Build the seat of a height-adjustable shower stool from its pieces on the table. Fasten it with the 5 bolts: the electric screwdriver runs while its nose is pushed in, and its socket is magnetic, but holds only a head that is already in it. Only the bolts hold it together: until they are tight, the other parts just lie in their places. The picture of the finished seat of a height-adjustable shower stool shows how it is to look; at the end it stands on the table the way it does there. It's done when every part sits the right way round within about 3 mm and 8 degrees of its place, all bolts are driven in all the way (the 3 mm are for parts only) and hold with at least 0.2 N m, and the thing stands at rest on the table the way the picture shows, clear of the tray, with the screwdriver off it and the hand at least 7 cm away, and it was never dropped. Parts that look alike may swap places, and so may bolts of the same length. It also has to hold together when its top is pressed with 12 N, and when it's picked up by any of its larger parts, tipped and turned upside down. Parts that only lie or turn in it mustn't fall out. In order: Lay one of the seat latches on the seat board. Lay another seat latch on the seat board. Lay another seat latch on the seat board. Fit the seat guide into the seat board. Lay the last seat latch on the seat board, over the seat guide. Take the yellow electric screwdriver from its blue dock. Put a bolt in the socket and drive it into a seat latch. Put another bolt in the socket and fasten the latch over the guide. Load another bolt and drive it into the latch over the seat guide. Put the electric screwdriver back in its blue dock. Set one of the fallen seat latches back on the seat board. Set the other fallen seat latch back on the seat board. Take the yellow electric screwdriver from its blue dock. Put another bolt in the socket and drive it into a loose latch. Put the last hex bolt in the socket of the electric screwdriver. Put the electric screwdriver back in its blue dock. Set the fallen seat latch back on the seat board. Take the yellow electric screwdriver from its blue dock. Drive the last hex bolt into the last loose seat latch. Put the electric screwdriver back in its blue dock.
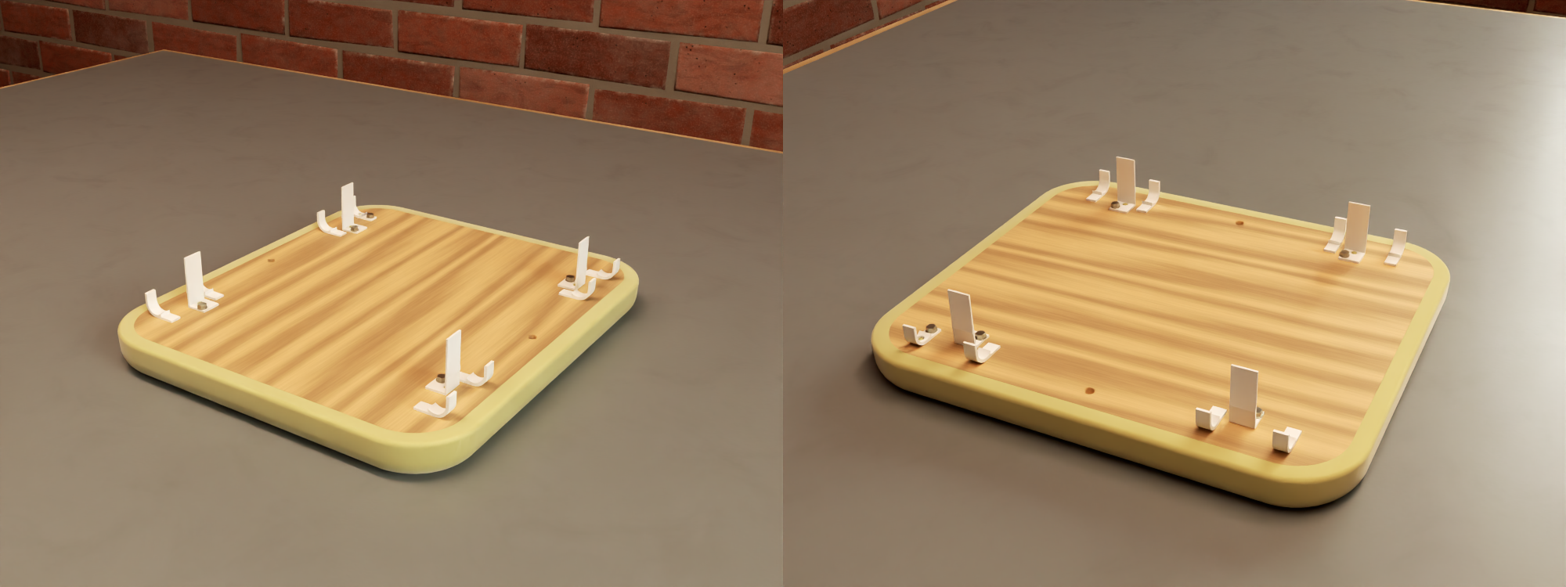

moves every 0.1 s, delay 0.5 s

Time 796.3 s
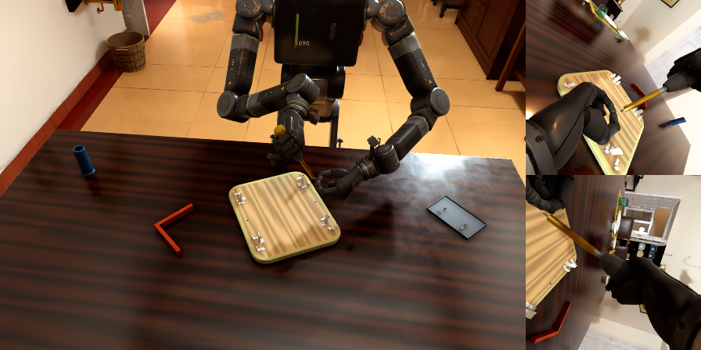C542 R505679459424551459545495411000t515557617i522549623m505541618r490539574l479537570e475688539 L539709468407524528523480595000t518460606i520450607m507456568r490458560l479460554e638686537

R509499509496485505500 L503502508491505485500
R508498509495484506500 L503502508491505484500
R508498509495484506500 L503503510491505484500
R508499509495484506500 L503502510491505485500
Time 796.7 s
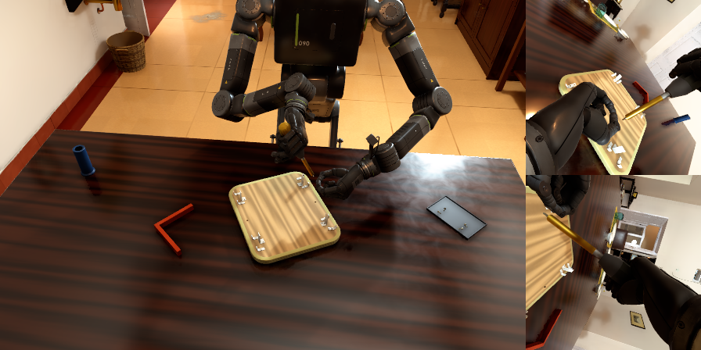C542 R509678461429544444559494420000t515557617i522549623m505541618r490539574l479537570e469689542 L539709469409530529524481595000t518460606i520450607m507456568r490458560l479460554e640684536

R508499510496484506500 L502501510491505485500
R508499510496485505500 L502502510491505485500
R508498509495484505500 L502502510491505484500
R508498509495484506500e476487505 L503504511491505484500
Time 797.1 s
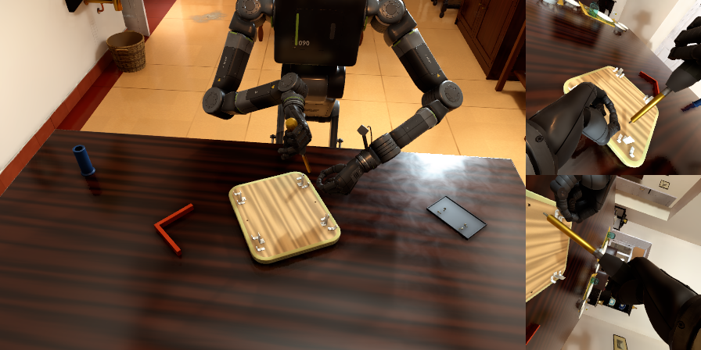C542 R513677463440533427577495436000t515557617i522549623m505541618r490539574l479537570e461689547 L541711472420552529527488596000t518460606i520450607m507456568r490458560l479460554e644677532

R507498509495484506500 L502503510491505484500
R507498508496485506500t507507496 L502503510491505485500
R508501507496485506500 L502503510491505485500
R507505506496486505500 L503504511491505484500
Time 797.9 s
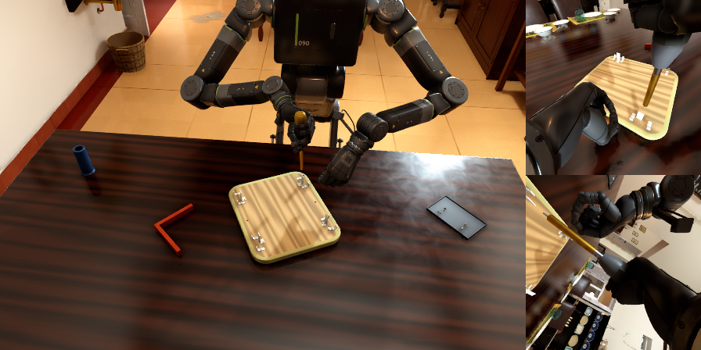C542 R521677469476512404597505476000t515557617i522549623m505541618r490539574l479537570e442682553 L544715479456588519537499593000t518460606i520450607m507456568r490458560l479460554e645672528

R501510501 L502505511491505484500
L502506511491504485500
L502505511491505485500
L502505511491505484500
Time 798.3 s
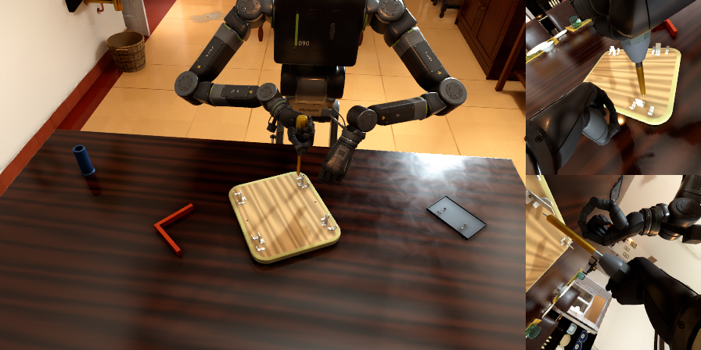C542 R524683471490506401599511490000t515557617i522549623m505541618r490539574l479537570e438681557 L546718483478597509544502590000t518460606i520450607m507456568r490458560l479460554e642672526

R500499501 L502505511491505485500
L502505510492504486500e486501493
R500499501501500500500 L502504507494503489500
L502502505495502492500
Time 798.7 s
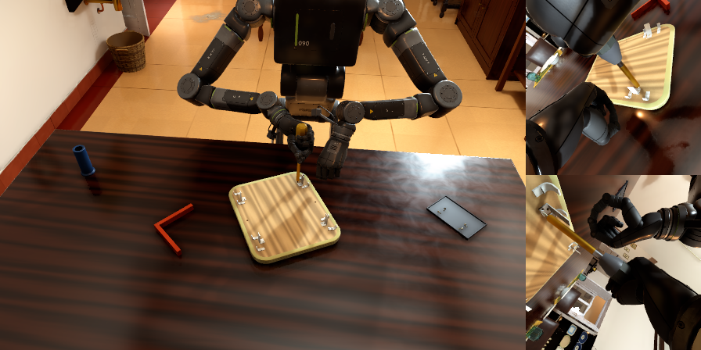C542 R524688471490506401599511491000t515557617i522549623m505541618r490539574l479537570e439684559 L548720487500600497550503586000t518460606i520450607m507456568r490458560l479460554e638673523

hold
L501500502499501498500
L500499501
hold
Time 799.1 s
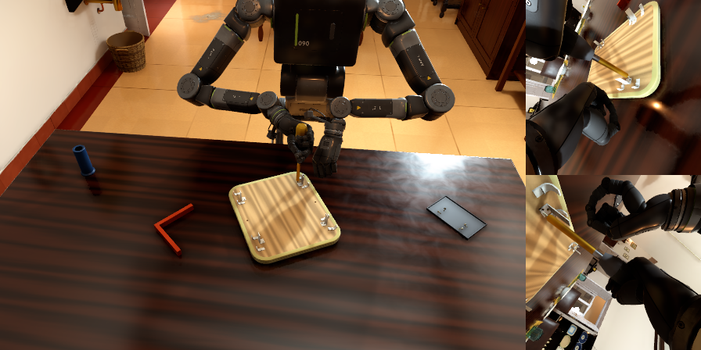C542 R524688471490506401599511491000t515557617i522549623m505541618r490539574l479537570e439684559 L550722490521596484557502582000t518460606i520450607m507456568r490458560l479460554e632674521

hold
hold
hold
hold
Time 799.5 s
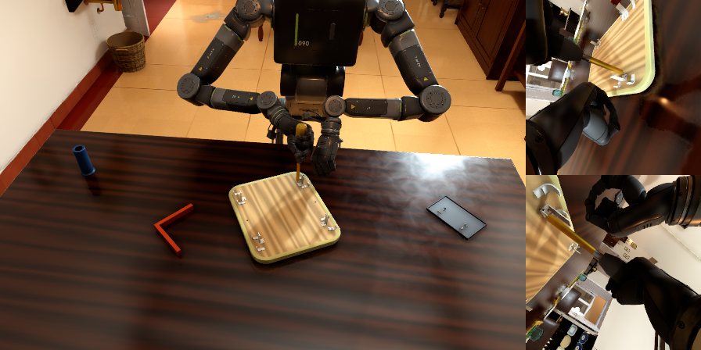C542 R524688471490506401599511491000t515557617i522549623m505541618r490539574l479537570e439684559 L550723491528594479558501581000t518460606i520450607m507456568r490458560l479460554e630674520

hold
hold
hold
hold
hold
hold
hold
hold
hold
hold
hold
hold
hold
Rt506507497
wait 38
Rt507507496
hold
hold
hold
hold
hold
hold
hold
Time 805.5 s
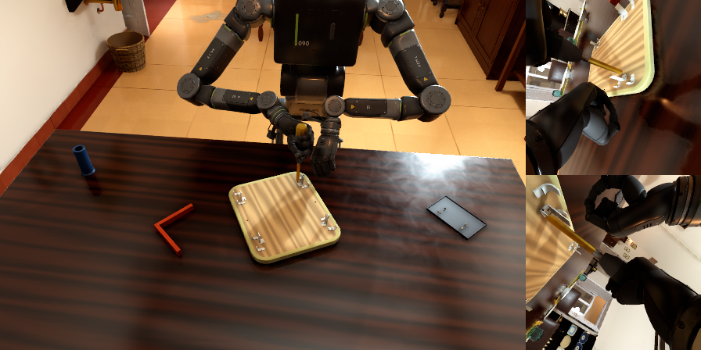C542 R524688471490506401599511491000t515557617i522549623m505541618r490539574l479537570e439684559 L550723491528594479559501581000t518460606i520450607m507456568r490458560l479460554e630674520

Rt507507497
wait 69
R501499500
R502500500
R503500500
hold
hold
hold
hold
hold
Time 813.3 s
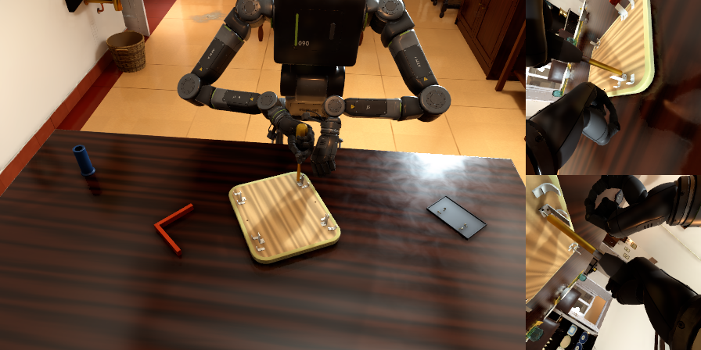C542 R525689470490506401599511491000t515557618i522549623m505541618r490539574l479537570e440684559 L550723491528594479559501581000t518460606i520450607m507456568r490458560l479460554e630674520

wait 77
R501499501
hold
R501500501
hold
R500500501
R500500501
R500501501
hold
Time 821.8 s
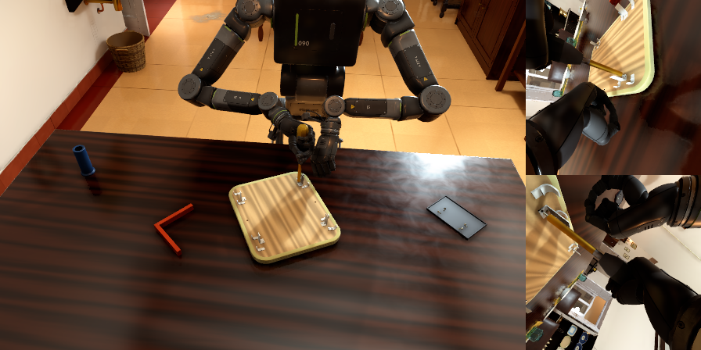C542 R525689470490506401599511491000t515557618i522549623m505541618r490539574l479537570e440684559 L550723491528594479559501581000t518460606i520450607m507456568r490458560l479460554e630674520

R501500501
hold
R500501501
R500501501
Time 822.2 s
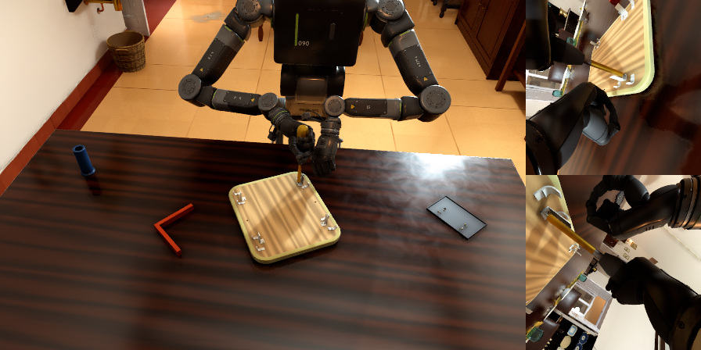C542 R525690470490506401599511491000t515557618i522549623m505541618r490539574l479537570e440684559 L550723491528594479559501581000t518460606i520450607m507456568r490458560l479460554e630674520

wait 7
R500500501
R501499501
R501499502
hold
R500498502
hold
R499497501
R499498500
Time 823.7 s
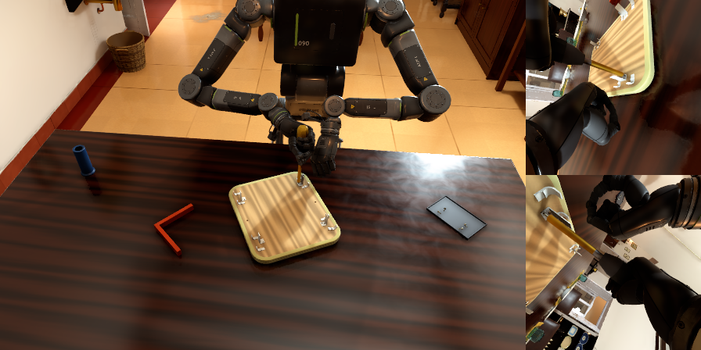C542 R525690470490507401599511491000t515557618i522549623m505541618r490539574l479537570e440684559 L550723492528594479559501581000t518460606i520450607m507456568r490458560l479460554e630674520

hold
R500499499
hold
R501499500
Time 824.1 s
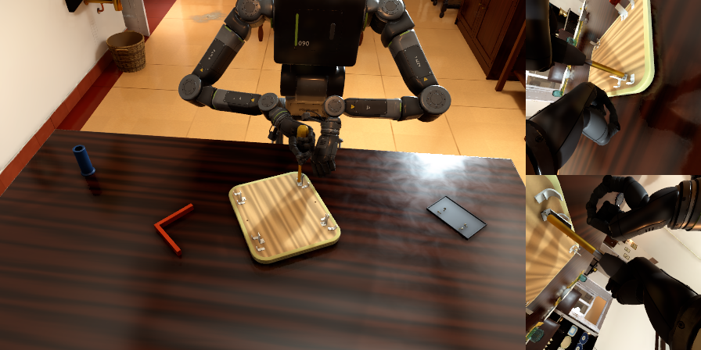C542 R525690471490506401599511491000t515557618i522549623m505541618r490539574l479537570e440685560 L550723491528594479559501581000t518460606i520450607m507456568r490458560l479460554e630674520

R502500501
hold
hold
R501499502
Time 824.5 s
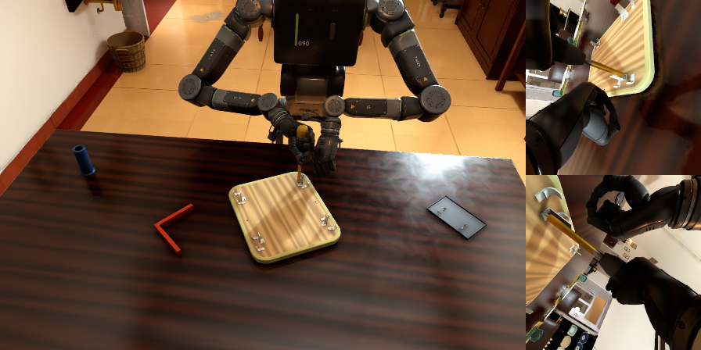C542 R525690470490506401599510491000t515557618i522549623m505541618r490539574l479537570e440685560 L550723491528594479559501581000t518460606i520450607m507456568r490458560l479460554e630674520

R501500502
R500500502
hold
R499499500
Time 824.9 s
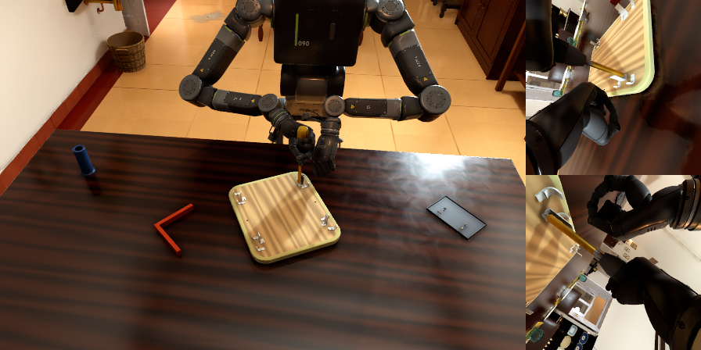C542 R525690470490506401599511491000t515557618i522549623m505541618r490539574l479537570e441685559 L550723491528594479559501581000t518460606i520450607m507456568r490458560l479460554e630674520

hold
R500500500
hold
Rt507508496
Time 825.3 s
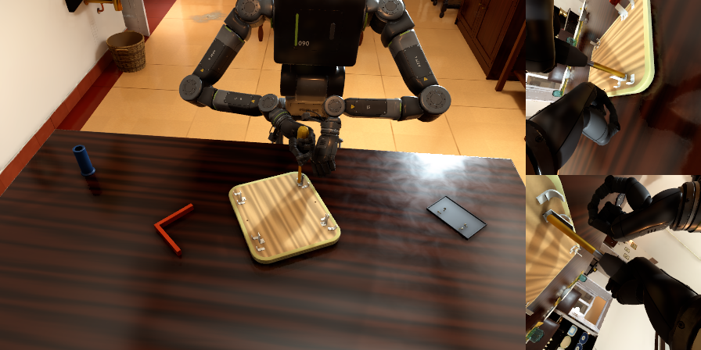C542 R525691471490506401599511491000t515557618i522549623m505541618r490539574l479537570e441685560 L550723491528594479559501581000t518460606i520450607m507456568r490458560l479460554e630674520

hold
hold
Re507511510
hold
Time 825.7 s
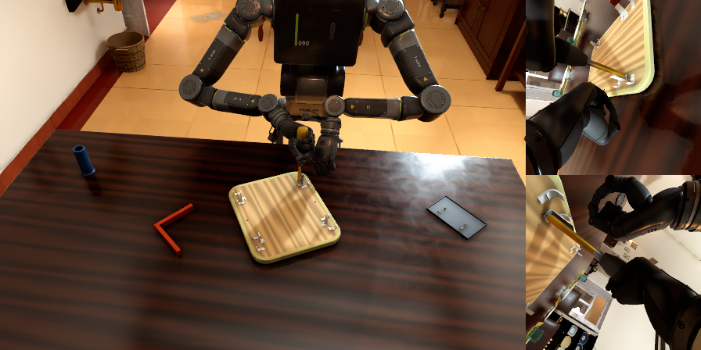C542 R525691470490506401599511491000t515557618i522549623m505541618r490539574l479537570e441685560 L550723491528594479559501581000t518460606i520450607m507456568r490458560l479460554e630674520

R500499501
hold
hold
hold
R500498500
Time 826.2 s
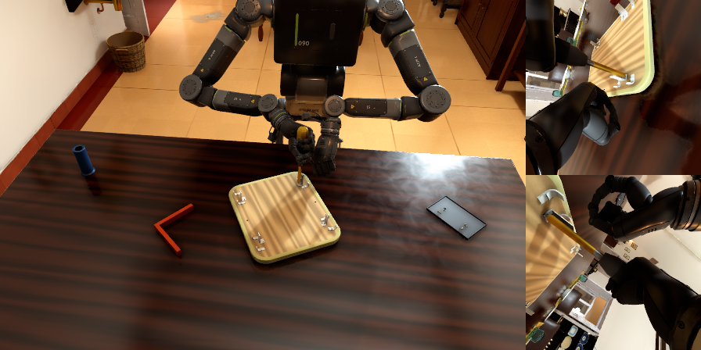C542 R525691470490507401599511491000t515557617i522549623m505541618r490539574l479537570e442686561 L550723491528594479559501581000t518460606i520450607m507456568r490458560l479460554e630674520

R500498499
R499498498
hold
R499499499
hold
R501500501
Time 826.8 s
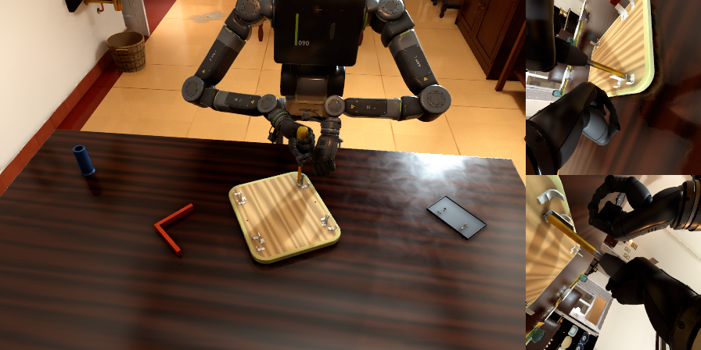C542 R525691470490507401599511491000t515557617i522549623m505541618r490539574l479537570e443688562 L550723491528594479559501581000t518460606i520450607m507456568r490458560l479460554e630674520

R501500503
R501500504
R501499504
R501499503
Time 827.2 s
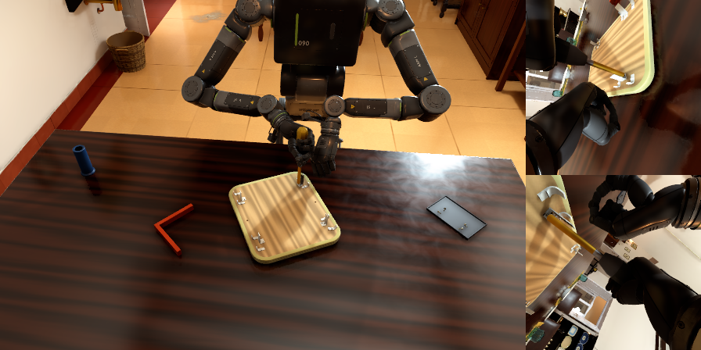C542 R525691469490506401599511491000t515557617i522549623m505541618r490539574l479537570e442688562 L550723491528594479559501581000t518460606i520450607m507456568r490458560l479460554e630674520

R501499503
R501499503
hold
R501498501
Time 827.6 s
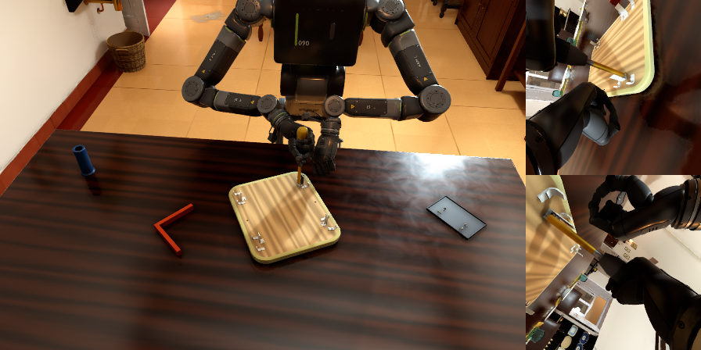C542 R525691470490506401599511491000t515557617i522549623m505541618r490539574l479537570e443688562 L550723491528594479559501581000t518460606i520450607m507456568r490458560l479460554e630674520

R500499500
R500499499
hold
R500498500
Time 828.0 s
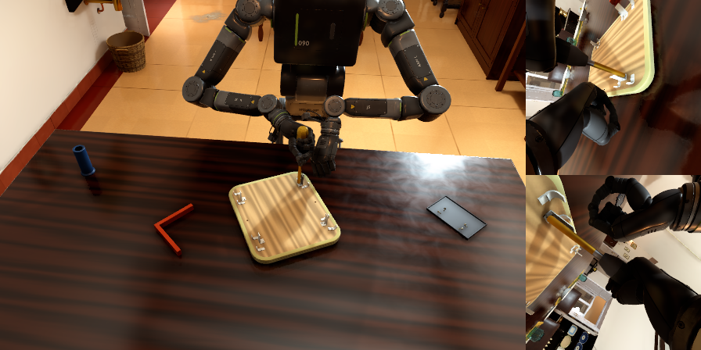C542 R525691471490506401599511490000t515557617i522549623m505541618r490539574l479537570e443688563 L550723491528594479559501581000t518460606i520450607m507456568r490458560l479460554e630674520

hold
hold
hold
Re503505504
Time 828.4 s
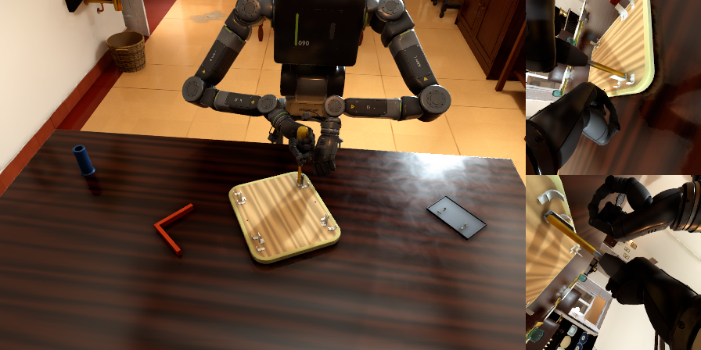C542 R525691470490506401599511491000t515557617i522549623m505541618r490539574l479537570e443688562 L550723491528594479559501581000t518460606i520450607m507456568r490458560l479460554e630674520

hold
hold
hold
hold
hold
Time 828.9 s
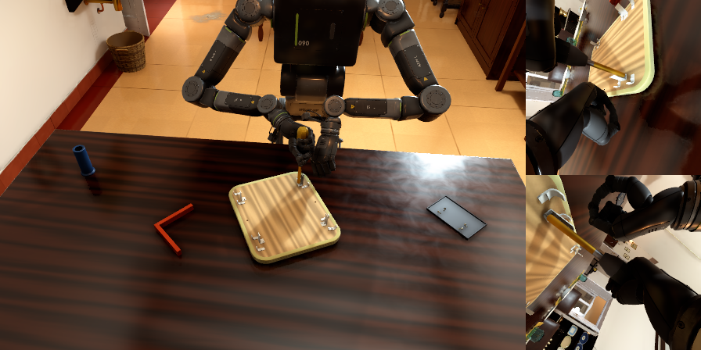C542 R525691470490506401599511491000t515557617i522549623m505541618r490539574l479537570e443688562 L550723491528594479559501581000t518460606i520450607m507456568r490458560l479460554e630674520

hold
hold
hold
hold
hold
hold
hold
R500499501
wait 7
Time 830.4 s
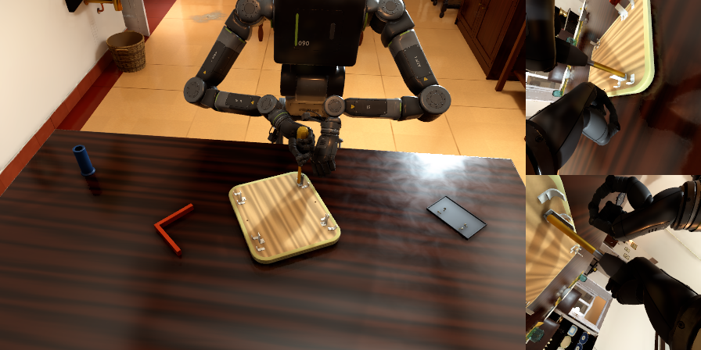C542 R525691470490506401599511491000t515557617i522549623m505541618r490539574l479537570e444689563 L550723491528594479559501581000t518460606i520450607m507456568r490458560l479460554e630674520

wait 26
Ri498488494
hold
Rt506507496
hold
hold
hold
hold
hold
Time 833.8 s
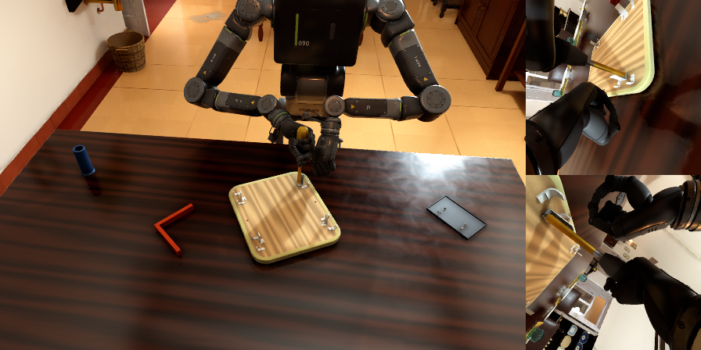C542 R525691470490506401599510490000t517558617i526547622m505542619r490539574l479537570e444690564 L550723491528594479559501581000t518460606i520450607m507456568r490458560l479460554e630674520

hold
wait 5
R500500501
R500502500
R500504500t505508496
